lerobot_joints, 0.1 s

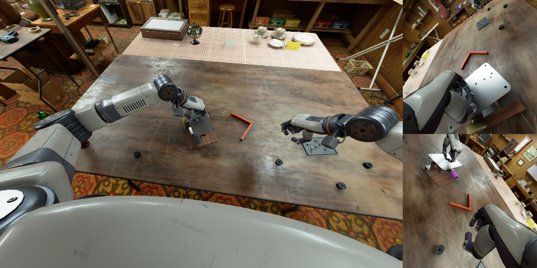R joints 48 82 -59 123 79 -47 1, 452 -290 154, 0 0 -100, 77 64 0, 6, tips 18 32 106, 18 62 108, 6 43 74, -10 40 66, -21 39 59. L joints 56 42 -67 102 73 -58 -11, 531 90 102, 0 0 -100, -44 90 1, 0, tips 19 -37 107, 19 -56 107, 6 -45 63, -10 -43 56, -22 -42 51. Torso joints 682. Base. Head 8 57. Camera 120 10 620, 54 8 -84, 14 -99 0
{"right_j1.pos": 47.8, "right_j2.pos": 81.7, "right_j3.pos": -58.8, "right_j4.pos": 123.2, "right_j5.pos": 78.6, "right_j6.pos": -47.3, "right_j7.pos": 1.0, "right_grip.pos": 7, "right_thumb_x.pos": 17.9, "right_thumb_y.pos": 31.5, "right_thumb_z.pos": 106.4, "right_index_x.pos": 18.1, "right_index_y.pos": 62.4, "right_index_z.pos": 108.1, "right_middle_x.pos": 6.1, "right_middle_y.pos": 43.2, "right_middle_z.pos": 74.5, "right_ring_x.pos": -9.9, "right_ring_y.pos": 40.0, "right_ring_z.pos": 65.8, "right_little_x.pos": -21.3, "right_little_y.pos": 39.0, "right_little_z.pos": 59.2, "left_j1.pos": 56.4, "left_j2.pos": 41.8, "left_j3.pos": -66.7, "left_j4.pos": 101.8, "left_j5.pos": 73.0, "left_j6.pos": -58.2, "left_j7.pos": -11.4, "left_grip.pos": 0, "left_thumb_x.pos": 18.5, "left_thumb_y.pos": -37.2, "left_thumb_z.pos": 106.5, "left_index_x.pos": 18.7, "left_index_y.pos": -55.7, "left_index_z.pos": 107.0, "left_middle_x.pos": 6.3, "left_middle_y.pos": -44.8, "left_middle_z.pos": 62.8, "left_ring_x.pos": -10.1, "left_ring_y.pos": -43.4, "left_ring_z.pos": 55.8, "left_little_x.pos": -21.8, "left_little_y.pos": -42.0, "left_little_z.pos": 51.0, "t1.pos": 681.7, "forward.pos": 0.0, "left.pos": 0.0, "turn_left.pos": 0.0, "pan.pos": 8.1, "tilt.pos": 57.0}

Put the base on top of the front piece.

{"right_j1.pos": 47.7, "right_j2.pos": 81.7, "right_j3.pos": -58.8, "right_j4.pos": 123.3, "right_j5.pos": 78.6, "right_j6.pos": -47.2, "right_j7.pos": 1.0, "right_grip.pos": 7, "right_thumb_x.pos": 18.1, "right_thumb_y.pos": 31.3, "right_thumb_z.pos": 106.7, "right_index_x.pos": 18.1, "right_index_y.pos": 62.4, "right_index_z.pos": 108.2, "right_middle_x.pos": 6.1, "right_middle_y.pos": 43.3, "right_middle_z.pos": 74.7, "right_ring_x.pos": -10.0, "right_ring_y.pos": 39.9, "right_ring_z.pos": 65.6, "right_little_x.pos": -21.4, "right_little_y.pos": 39.0, "right_little_z.pos": 59.4, "left_j1.pos": 56.3, "left_j2.pos": 41.8, "left_j3.pos": -66.6, "left_j4.pos": 101.8, "left_j5.pos": 73.0, "left_j6.pos": -58.1, "left_j7.pos": -11.5, "left_grip.pos": 0, "left_thumb_x.pos": 21.3, "left_thumb_y.pos": -55.5, "left_thumb_z.pos": 95.9, "left_index_x.pos": 23.7, "left_index_y.pos": -37.7, "left_index_z.pos": 90.1, "left_middle_x.pos": 6.3, "left_middle_y.pos": -44.9, "left_middle_z.pos": 62.8, "left_ring_x.pos": -10.2, "left_ring_y.pos": -43.7, "left_ring_z.pos": 55.6, "left_little_x.pos": -21.2, "left_little_y.pos": -41.2, "left_little_z.pos": 51.6, "t1.pos": 681.9, "forward.pos": 0.0, "left.pos": 0.1, "turn_left.pos": 0.0, "pan.pos": 8.1, "tilt.pos": 57.0}
